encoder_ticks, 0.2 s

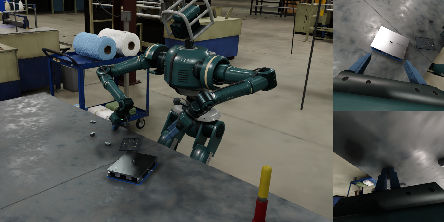R joints 67 42 -103 116 -122 105 -6, 332 -259 17, -4 -53 -84, 100 -7 0, 10. L joints -48 104 37 108 123 -41 -43, 475 299 209, 39 -54 -74, -81 -58 0, 90. Torso joints 372. Base. Camera 1499 1239 816, -68 -64 -34, -69 72 3
2814,2531,874,3364,662,3242,1976,10,1503,3233,2471,3278,3453,1582,1558,90,372,0,0,2048

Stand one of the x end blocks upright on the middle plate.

2786,2534,903,3361,645,3255,1964,0,1500,3234,2471,3277,3453,1584,1556,90,373,0,0,2048
